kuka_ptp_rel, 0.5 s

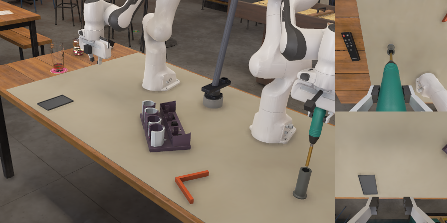R joints -27 -24 24 158 14 44 -15, 429 -391 229, 1 -1 -100, 0 100 -1, 40. L joints -52 -24 4 146 2 57 -49, 337 660 316, 1 0 -100, 0 -100 0, 36. Camera 1479 1068 888, -65 -61 -46, -70 72 4

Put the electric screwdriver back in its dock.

L: PTP_REL {A1 0.65, A2 7.70, A3 -0.49, A4 5.75, A5 -0.34, A6 -13.44, A7 0.13}
L: GRIP(26.2)
